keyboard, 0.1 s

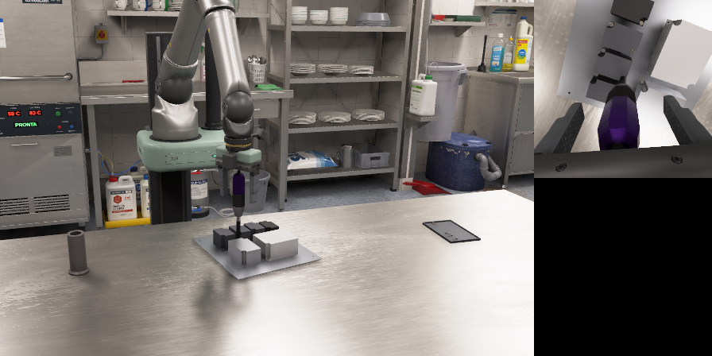R -66 441 1322, 0 100 0, 82 0 -58, 84. Base. Camera 595, 0 29 96, 100 -2 0

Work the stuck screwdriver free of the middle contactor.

> q7
